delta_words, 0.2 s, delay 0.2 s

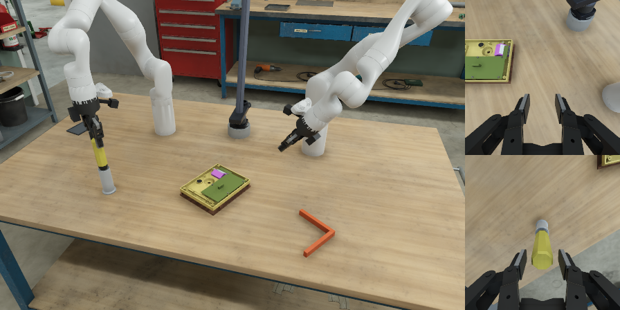R -447 594 997, 2 100 0, 61 -1 -79, 51. L 183 656 1052, -45 81 38, 65 1 76, 41. Camera 812, -1 55 83, 100 1 0

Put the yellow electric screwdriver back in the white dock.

R up 46 tipaway 0 L right 0 close 1
